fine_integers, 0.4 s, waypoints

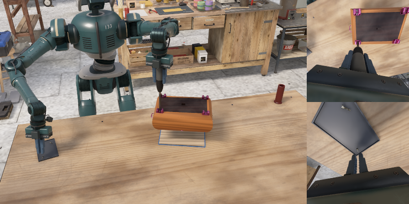R 587 -332 46, 28 -8 -96, 27 96 0, 8. L 592 250 358, 0 0 -100, 54 84 0, 32. Base. Camera 1783 12 994, -84 15 -53, 19 98 -3
58699,-33202,4580,3811,28234,-627,814,59183,24998,35795,8756,30150,-35,3192,0,0,0

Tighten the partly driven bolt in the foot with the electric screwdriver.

58661,-33182,4615,3811,28233,-625,907,59287,24950,35795,8748,30175,-16,0,-2,20,1
